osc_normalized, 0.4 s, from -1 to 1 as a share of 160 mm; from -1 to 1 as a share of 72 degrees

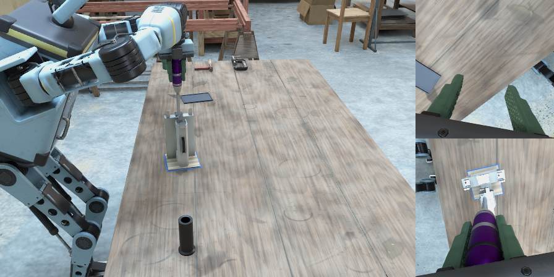R 477 -85 341, 0 2 -100, 98 18 0, 31. L 443 269 263, 1 -1 -100, -82 -57 0, 58. Base. Camera 533 -1383 831, 3 87 -49, 100 -4 -1

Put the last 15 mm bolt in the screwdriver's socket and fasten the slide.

[0.000, -0.005, -0.006, 0.000, 0.000, 0.000, 1.00, 0.000, 0.000, 0.000, 0.000, 0.000, 0.000, -0.06, 0.000, 0.000, 0.000]
